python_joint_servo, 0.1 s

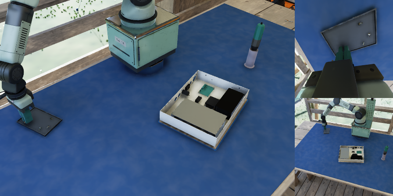R joints 107 70 28 79 -42 41 -161, -1 -595 26, 0 0 -100, 99 15 0, 6. Camera 876 -760 830, -55 49 -68, 67 74 0
arm.servo_j([1.866, 1.219, 0.485, 1.386, -0.730, 0.717, -2.818])
arm.gripper.move(0.006)

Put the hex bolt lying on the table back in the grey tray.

arm.servo_j([1.846, 1.204, 0.449, 1.399, -0.686, 0.696, -2.673])
